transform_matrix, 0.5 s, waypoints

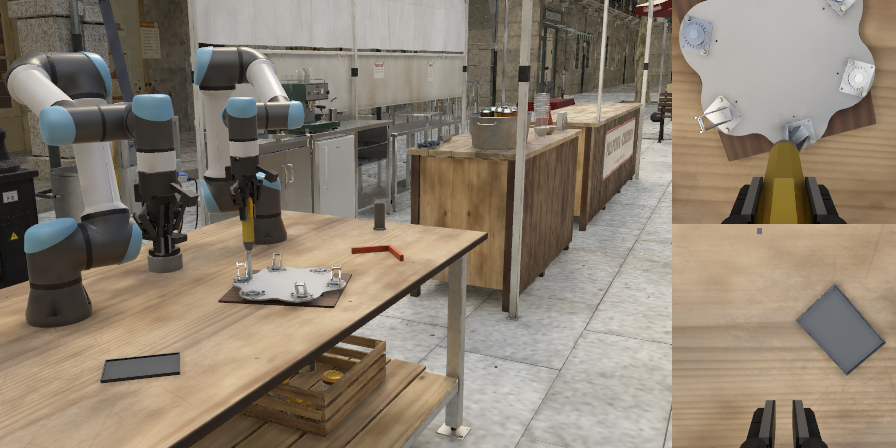R 429 -430 232, 0 0 -100, 0 -100 0, 12. L 322 -7 207, 0 1 -100, 7 -100 -1, 29. Camera 1423 -1412 576, -49 84 -23, 86 50 -2
right matrix: 1.000 -0.003 -0.003 0.429 -0.003 -1.000 -0.005 -0.430 -0.003 0.005 -1.000 0.232; gripper: 0.012
left matrix: 0.998 0.071 -0.001 0.322 0.071 -0.997 0.013 -0.007 0.000 -0.013 -1.000 0.207; gripper: 0.029

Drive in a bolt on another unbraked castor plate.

right matrix: 1.000 -0.002 -0.003 0.429 -0.002 -1.000 -0.005 -0.430 -0.003 0.005 -1.000 0.232
left matrix: 0.998 0.070 -0.001 0.322 0.070 -0.997 0.013 -0.006 0.000 -0.013 -1.000 0.203; gripper: 0.015
